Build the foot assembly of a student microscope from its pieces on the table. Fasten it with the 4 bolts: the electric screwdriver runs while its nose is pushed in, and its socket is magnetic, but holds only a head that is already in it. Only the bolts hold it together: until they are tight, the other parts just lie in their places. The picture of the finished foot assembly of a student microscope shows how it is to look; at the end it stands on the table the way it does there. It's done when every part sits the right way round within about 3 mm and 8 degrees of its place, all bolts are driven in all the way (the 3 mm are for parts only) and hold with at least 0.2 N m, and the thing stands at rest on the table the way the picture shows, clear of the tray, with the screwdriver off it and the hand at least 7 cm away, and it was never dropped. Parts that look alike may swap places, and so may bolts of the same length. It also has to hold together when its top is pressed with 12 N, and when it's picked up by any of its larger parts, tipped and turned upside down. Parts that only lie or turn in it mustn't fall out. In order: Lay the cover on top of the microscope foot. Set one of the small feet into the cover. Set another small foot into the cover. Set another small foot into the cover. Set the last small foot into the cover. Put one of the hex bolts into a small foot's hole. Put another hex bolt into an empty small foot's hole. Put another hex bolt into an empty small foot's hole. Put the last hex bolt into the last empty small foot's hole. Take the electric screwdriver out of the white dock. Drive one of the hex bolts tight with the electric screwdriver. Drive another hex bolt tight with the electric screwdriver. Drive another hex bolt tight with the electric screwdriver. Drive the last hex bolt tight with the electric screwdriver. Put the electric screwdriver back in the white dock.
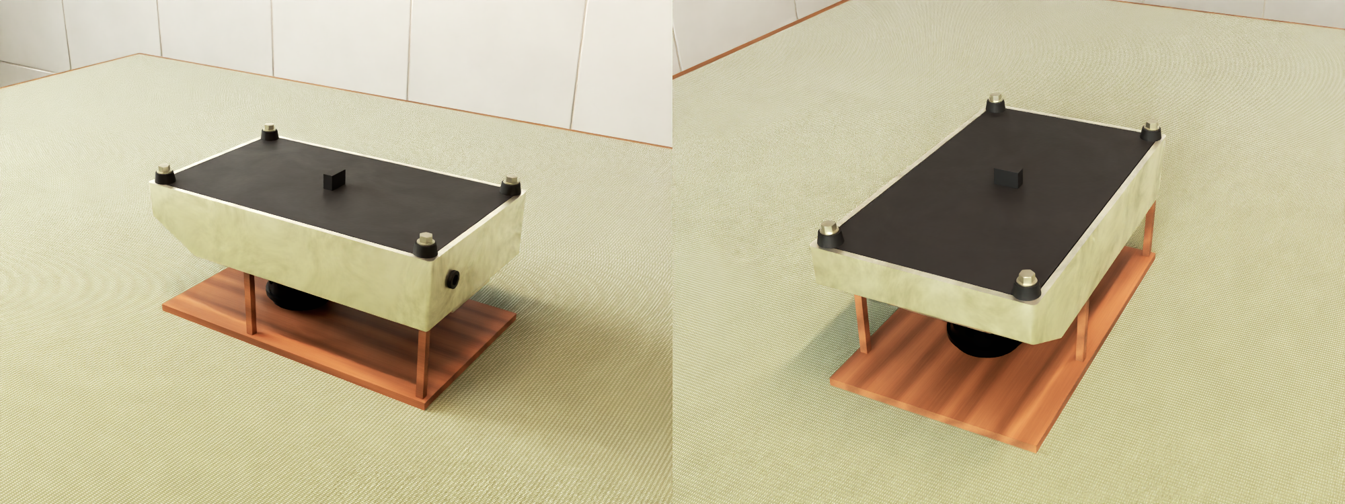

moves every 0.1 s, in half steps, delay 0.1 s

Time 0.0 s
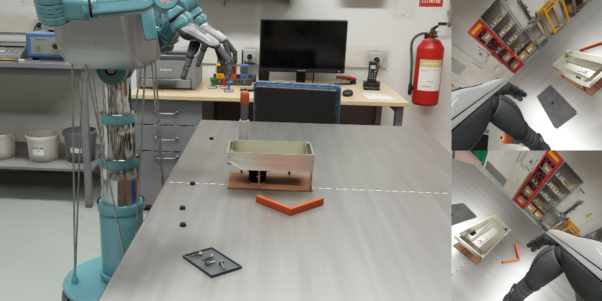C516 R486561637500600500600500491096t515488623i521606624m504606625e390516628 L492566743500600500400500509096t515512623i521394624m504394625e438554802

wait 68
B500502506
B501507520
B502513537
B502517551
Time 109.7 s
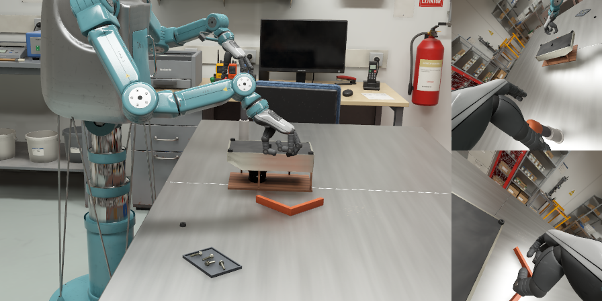C516 R536618633505600498590495457016t517525606i517568608m506544574e441580627 L510585789500600500424500565096t515512623i521394624m504394625e433555840

R417518435500536500500
R417518438498536501500
R417516438500536503500
R414514437498536501500
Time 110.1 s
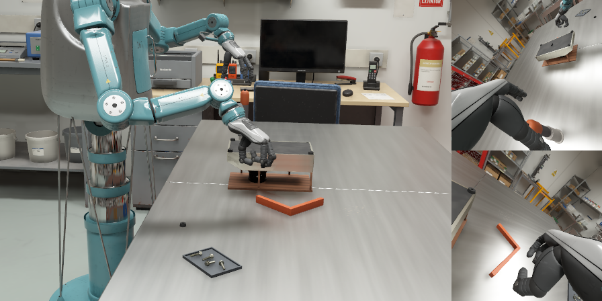C516 R519622620504600497576495435016t517525606i517568608m506544574e426584623 L510585789500600500424500565096t515512623i521394624m504394625e433555840

R414514437500536500500e434500483
R414516437500534500500
R416518436500534503500
R417518438500536503500
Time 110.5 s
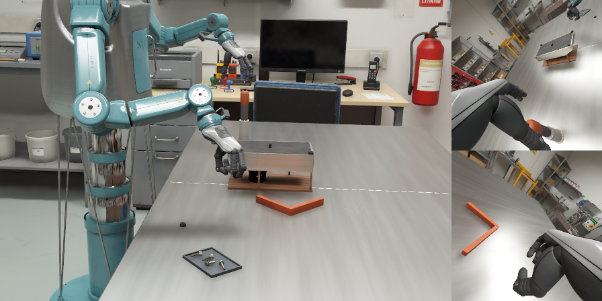C516 R501624607504600497557495418016t517525606i517568608m506544574e412584619 L510585789500600500424500565096t515512623i521394624m504394625e433555840

R416518436498536501500
R413520436498536501500
R414528437500534500500
R422536441500532500500e454494502
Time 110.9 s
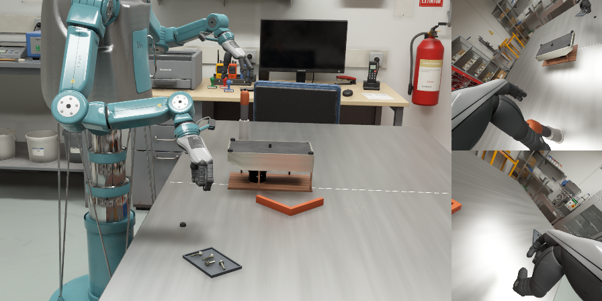C516 R483628593502600496534496406016t517525606i517568608m506544574e400584619 L510585789500600500424500565096t515512623i521394624m504394625e433555840

R447548460498524501500
R476554478498514501500
R495540494
hold
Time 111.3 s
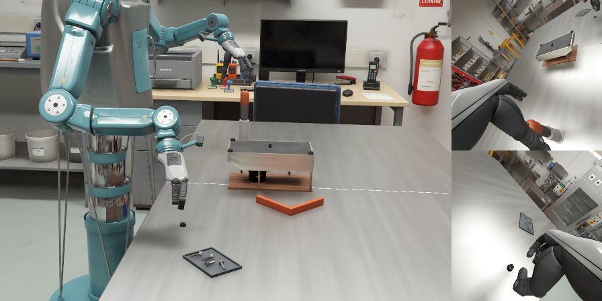C516 R471638585501600496518496402016t517525606i517568608m506544574e393584621 L510585789500600500424500565096t515512623i521394624m504394625e433555840

R501502502
hold
hold
hold
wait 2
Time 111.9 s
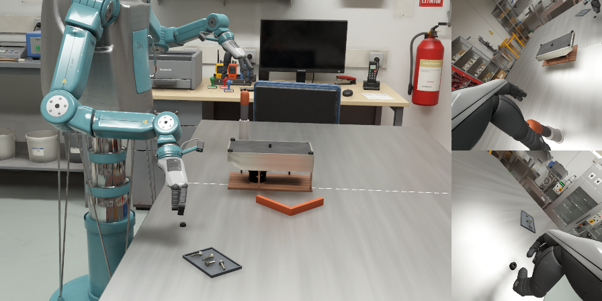C516 R471640584501600496517495402016t517525606i517568608m506544574e394584622 L510585789500600500424500565096t515512623i521394624m504394625e433555840

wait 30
R500502500
R504514499
R509530498
R509534498
R504530499
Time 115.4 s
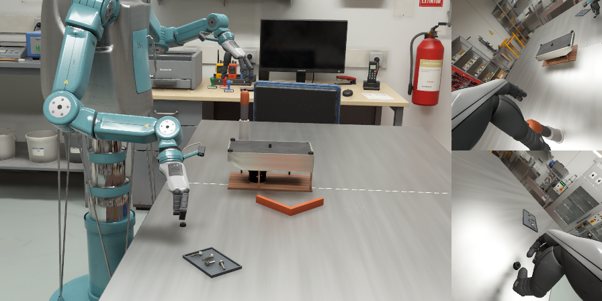C516 R472644584501600496517496402016t517525606i517568608m506544574e395585622 L510585789500600500424500565096t515512623i521394624m504394625e433555840

R503526500
R500524500
R500514500
hold
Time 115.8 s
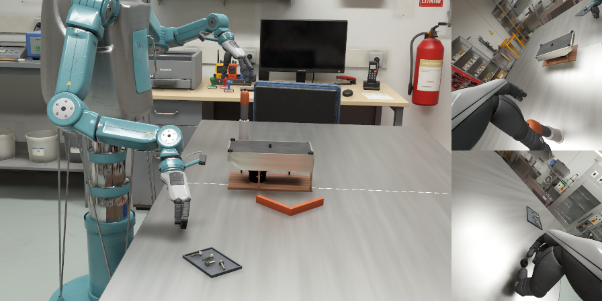C516 R473649584501600496517496402016t517525606i517568608m506544574e397586624 L510585789500600500424500565096t515512623i521394624m504394625e433555840

R500502500t500502500i500497499
Rt501504500i501495499
Ri501495500
Rt501504500i501495500
Rt500503500i500495500
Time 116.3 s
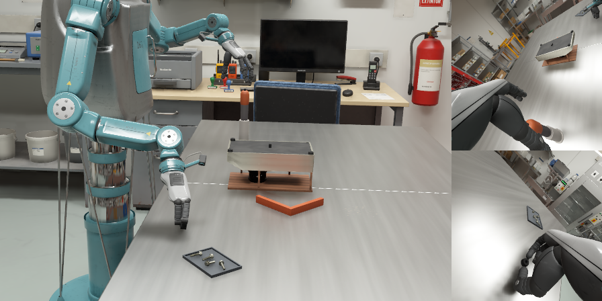C516 R473649584501600496517496402011t517528606i518564607m506544574e397586624 L510585790500600500424500565096t515512623i521394624m504394625e433555840

Rt500503500i500495500
Rt500503500i500495500
Rt500503500i500495500
Rt500504500i501495500
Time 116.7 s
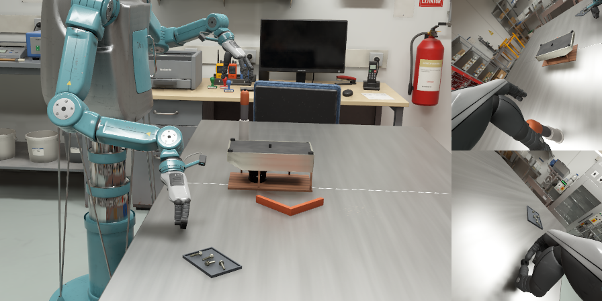C516 R473649584501600496517496402006t517531606i518559608m506544574e397586624 L510585790500600500424500565096t515512623i521394624m504394625e433555840

Rt500500499i500499499
Rt501502499i501497498m500500498
Rt501505497i501495496m500500497
hold
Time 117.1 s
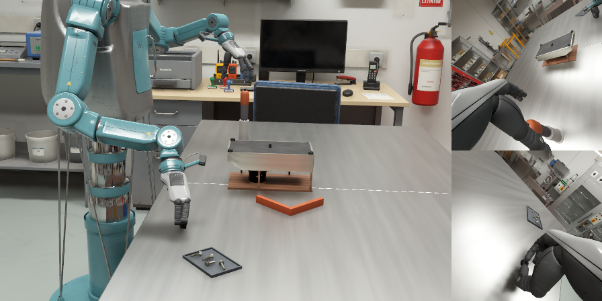C516 R473649584501600496517495402004t517531606i518558608m506544574e397586624 L510585789500600500424500565096t515512623i521394624m504394625e433555840

Rm500500497
Rm500500497
Rt500503498m500500497
Rm500500497
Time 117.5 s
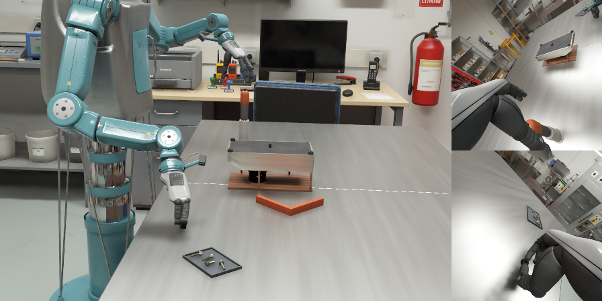C516 R473649584501600496517495402004t518533606i518558608m506544570e397586624 L510585790500600500424500565096t515512623i521394624m504394625e433555840

Rm500500497
Rm500500497
Rm500500497
Rm500500497
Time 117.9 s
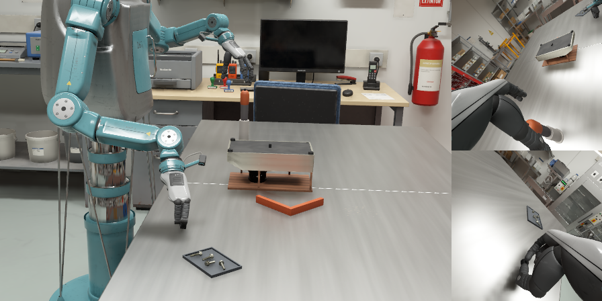C516 R473649584501600496517495402004t518533606i518558608m506544566e397586624 L510585790500600500424500565096t515512623i521394624m504394625e433555840

Rm500501498
Rm500501498
hold
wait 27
R500486500 L512490506
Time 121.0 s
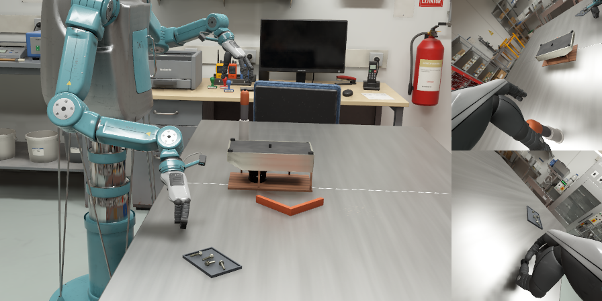C516 R473649584501600496517495402004t518533606i518558608m506545563e397586624 L510585790500600500424500565096t515512623i521394624m504394625e433555840

R499460498t499503498e491490484 L533474517
R499432498 L556458530
R501414502 L570450539
R504404502 L576444543
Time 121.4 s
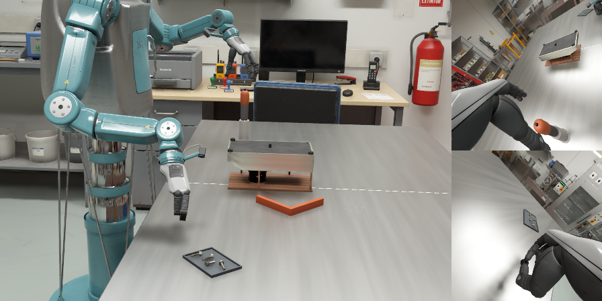C516 R473641584501600495517495402004t517533606i518558608m506545563e395584622 L516580793500600500424500565096t515512623i521394624m504394625e438553840

R504400499 L576442543
R503398498e507484470 L570446539
R499398496 L558456533
R498398497 L539472521500500500500
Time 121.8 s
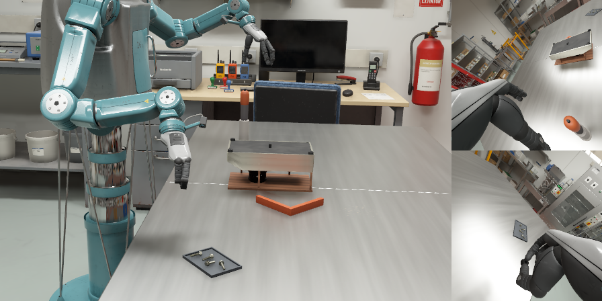C516 R473621584502600495517495402004t517533606i518558608m506545563e395582617 L532568801500600500424500565096t515512623i521394624m504394625e453548837

R500400500 L517488509
R501410502e527484469
R500428500 L500500500
R500452500
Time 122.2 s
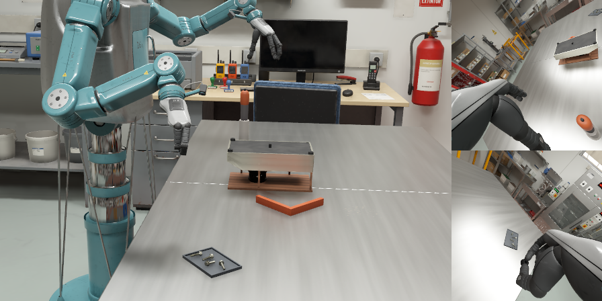C516 R473600584502600495517495402004t517533606i518558608m506545563e399579611 L537565804499600500424500565096t515512623i521394624m504394625e458547835

R500478500
hold
hold
hold
L500502500
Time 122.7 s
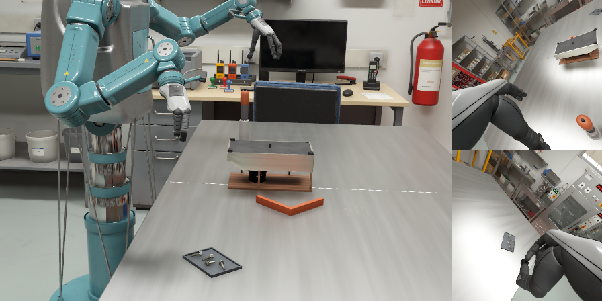C516 R473594584501600496517495402004t517533606i518558608m506545563e401577609 L537565804500600500424500565096t515512623i521394624m504394625e458547835

R501508502e507520515 L500510500
R500522503e512542526 L500524500e501524502
R501538504t500503498e514560532 L503538500e502538503
R501548502e515570529 L503548500e504548505
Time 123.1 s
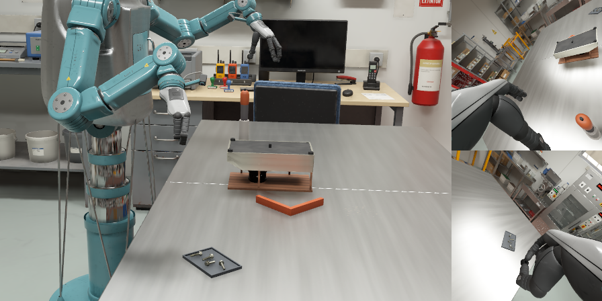C516 R473597584501600496517495402004t517533606i518558608m506545563e402581612 L537568804500600500424500565096t515512623i521394624m504394625e458549835

R502558499e517578529 L502558499e502558506
R500564500e518586527 L499566498e502564509
R500570500498500501500e519594525 L500570500e504568512
R500570500e521600521 L500570500e505570516
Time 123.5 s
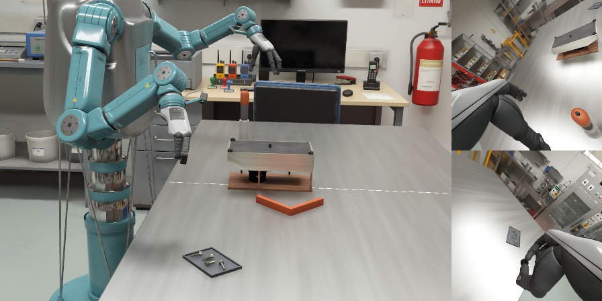C516 R473610584501600496517496402004t517533606i518558608m506545563e405596619 L537581804500600500424500565096t515512623i521394624m504394625e458560835

R500568500e525604516 L500568500e507570520
R497564500e526606511 L500562500e508566524
R497556500e529604508 L500554500e509560528
R498544501e531598504 L500542500e509550528
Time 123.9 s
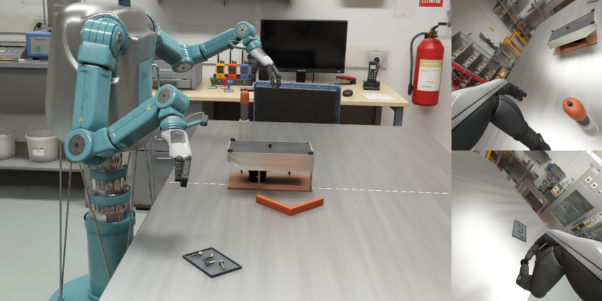C516 R473624584500600496517496402004t517533606i518558608m506545563e407610627 L537595804500600500424500565096t515512623i521394624m504394625e457573836

R498530501e534588502 L498528501e509536528
R498516501e532570503 L498512501e507522525
Re527550499 Le506510521
hold
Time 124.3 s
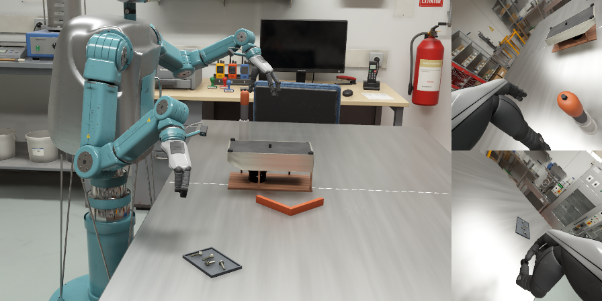C516 R473629584500600495517495402004t517533606i518558608m506545563e412622632 L537600804500600500424500565096t515512623i521394624m504394625e457579838

hold
R499498498502500499500
hold
hold
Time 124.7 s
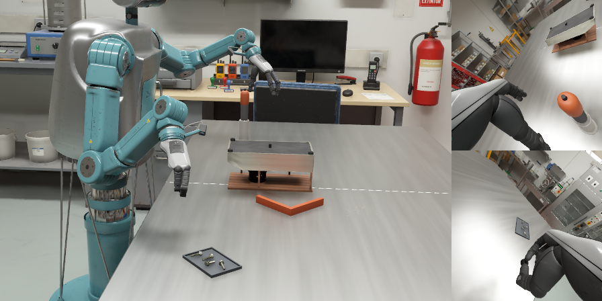C516 R473628584501600496517495402004t517533606i518558608m506545563e414625631 L536599804500600500424500565096t515512623i521394624m504394625e458580840

Ri501494497
Rt501503497
hold
hold
